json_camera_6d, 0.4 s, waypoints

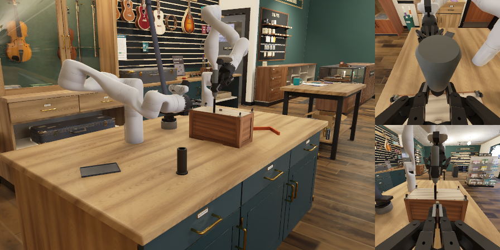R 42 -104 1341, 56 -10 82, 83 14 -55, 3. L 145 -193 1490, -50 76 -41, -77 -17 62, 30. Camera 464, 1 -97 -24
{"right": {"position": [0.042, -0.104, 1.341], "rotation": [0.064, -0.985, -0.157, 0.826, 0.141, -0.546], "gripper": 0.003}, "left": {"position": [0.145, -0.193, 1.490], "rotation": [-0.400, -0.629, -0.667, -0.767, -0.169, 0.619], "gripper": 0.030}}

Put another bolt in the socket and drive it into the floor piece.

{"right": {"position": [0.042, -0.104, 1.341], "rotation": [0.064, -0.985, -0.158, 0.826, 0.141, -0.546], "gripper": 0.004}, "left": {"position": [0.144, -0.190, 1.491], "rotation": [-0.404, -0.625, -0.668, -0.767, -0.167, 0.620], "gripper": 0.000}}
